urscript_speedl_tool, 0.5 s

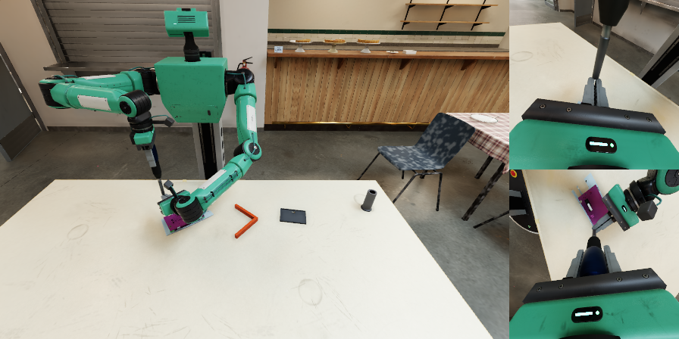R -362 449 712, 3 100 0, 24 -1 -97, 37. L -350 620 704, -67 34 66, 70 1 71, 3. Base. Camera 1510, 1 56 83, 100 -1 0

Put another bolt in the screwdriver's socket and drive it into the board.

speedl(in_tool([0.000, 0.001, 0.000, 0.01, 0.01, -0.19]), a=5) # right
rq_move(255) # right
speedl(in_tool([-0.003, 0.000, 0.002, 0.00, 0.00, 0.00]), a=5) # left
rq_move(254) # left
set_base([0.000, 0.000, 0.000])
